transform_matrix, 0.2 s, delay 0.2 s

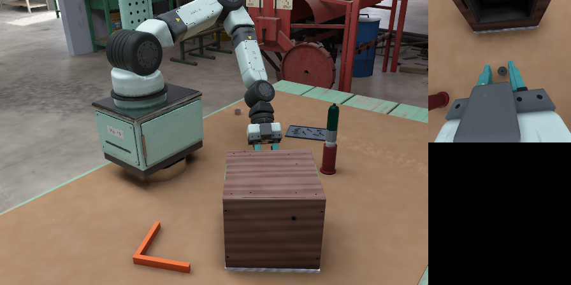R 338 130 61, 50 -50 -71, -71 -71 0, 38. Camera 890 -694 634, -61 66 -45, 75 66 -4
matrix: 0.500 -0.708 0.498 0.338 -0.500 -0.706 -0.501 0.130 0.707 0.001 -0.707 0.061; gripper: 0.038

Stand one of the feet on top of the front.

matrix: 0.501 -0.708 0.498 0.337 -0.500 -0.706 -0.501 0.129 0.706 0.002 -0.708 0.052
